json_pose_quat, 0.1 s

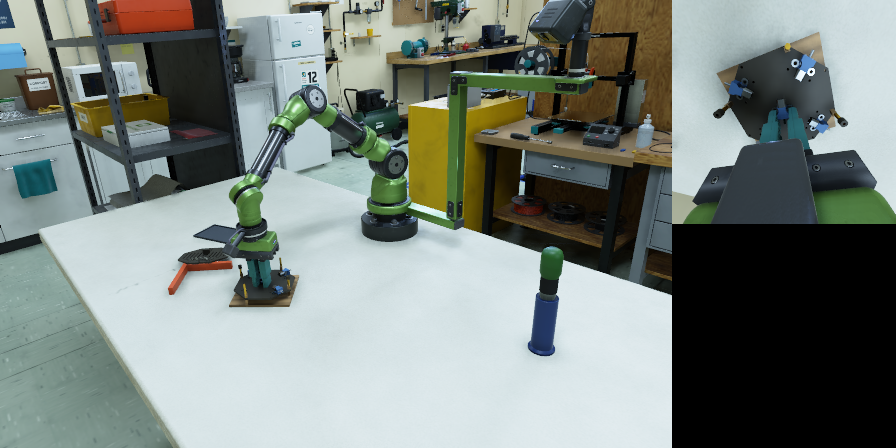R 476 51 39, -7 -5 -100, -60 80 0, 15. Camera 946 965 590, -56 -73 -38, -77 63 -6
{"arm": {"position": [0.476, 0.051, 0.039], "rotation": [0.040, 0.319, -0.947, 0.012], "gripper": 0.015}}

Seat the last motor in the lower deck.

{"arm": {"position": [0.476, 0.051, 0.038], "rotation": [0.008, 0.319, -0.948, 0.002], "gripper": 0.010}}
